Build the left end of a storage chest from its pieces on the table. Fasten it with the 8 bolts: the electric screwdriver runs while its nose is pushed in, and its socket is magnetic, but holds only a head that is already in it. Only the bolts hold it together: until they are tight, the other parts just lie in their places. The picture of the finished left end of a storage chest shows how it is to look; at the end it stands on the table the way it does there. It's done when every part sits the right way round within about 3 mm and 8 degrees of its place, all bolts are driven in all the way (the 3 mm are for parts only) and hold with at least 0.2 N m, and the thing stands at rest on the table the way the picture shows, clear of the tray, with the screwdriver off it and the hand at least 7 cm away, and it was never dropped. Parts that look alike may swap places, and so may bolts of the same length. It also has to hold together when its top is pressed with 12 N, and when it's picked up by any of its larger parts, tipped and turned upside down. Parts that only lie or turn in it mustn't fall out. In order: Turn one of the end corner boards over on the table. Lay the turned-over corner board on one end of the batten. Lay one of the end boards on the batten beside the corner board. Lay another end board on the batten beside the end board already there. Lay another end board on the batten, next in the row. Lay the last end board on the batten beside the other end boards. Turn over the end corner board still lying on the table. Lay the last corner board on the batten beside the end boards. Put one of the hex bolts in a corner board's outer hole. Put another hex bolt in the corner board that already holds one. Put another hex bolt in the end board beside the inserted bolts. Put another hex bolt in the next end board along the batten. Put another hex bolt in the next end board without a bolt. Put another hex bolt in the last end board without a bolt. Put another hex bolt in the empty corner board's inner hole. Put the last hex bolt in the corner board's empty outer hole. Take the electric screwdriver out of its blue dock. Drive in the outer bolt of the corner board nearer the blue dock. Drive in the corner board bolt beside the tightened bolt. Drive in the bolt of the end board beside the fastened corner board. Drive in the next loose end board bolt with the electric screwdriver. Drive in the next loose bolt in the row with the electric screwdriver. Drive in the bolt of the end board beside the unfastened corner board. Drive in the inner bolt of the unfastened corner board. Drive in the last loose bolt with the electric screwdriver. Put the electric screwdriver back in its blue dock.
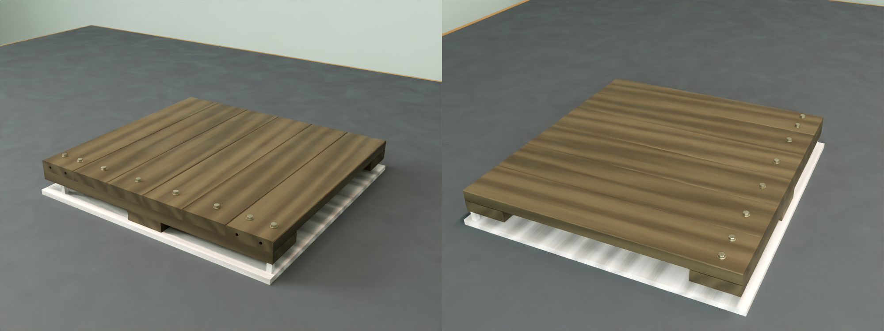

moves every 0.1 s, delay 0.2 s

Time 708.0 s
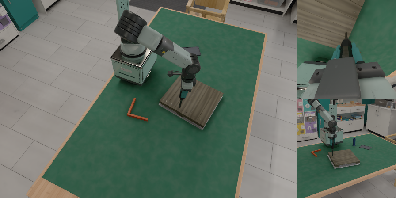C556 R549727413498600501495501400034e483622415

R522502485500500501500
R512504491
R505503496
R502501499
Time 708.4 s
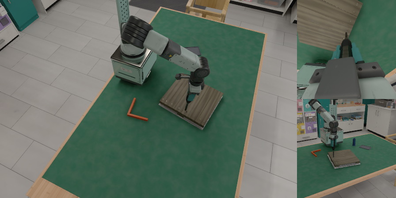C556 R557728407496600501495501400034e490627412

R501500500
R500501500
R500502500
Re500503498
